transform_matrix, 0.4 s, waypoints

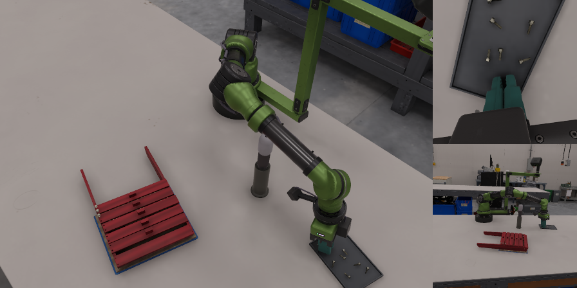R 215 521 17, -4 13 -99, 95 31 0, 6. Camera 744 731 910, -45 -51 -73, -75 67 0
matrix: -0.309 0.950 -0.045 0.215 0.941 0.312 0.129 0.521 0.137 -0.002 -0.991 0.017; gripper: 0.006

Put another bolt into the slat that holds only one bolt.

matrix: -0.216 0.975 -0.044 0.234 0.972 0.219 0.085 0.495 0.092 -0.024 -0.995 0.047; gripper: 0.000
